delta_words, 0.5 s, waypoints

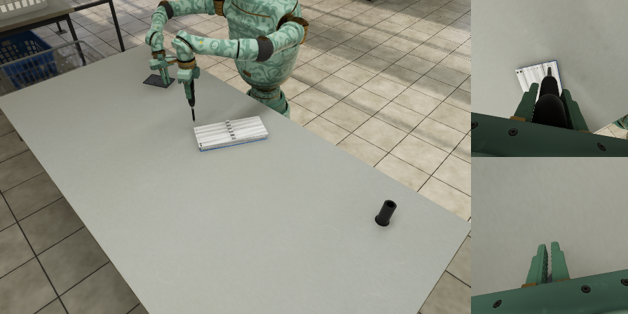R -359 890 1469, 18 94 -29, -86 0 -51, 8. L -190 743 1137, 1 100 0, 19 0 98, 34. Base. Camera 965, -1 70 72, 100 1 0

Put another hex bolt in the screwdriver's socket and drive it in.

R left 55 down 20 away 110 tipaway 27 cw 15 tipleft 11 open 1 L right 26 down 26 near 78 tipaway 0 close 10 B500499500
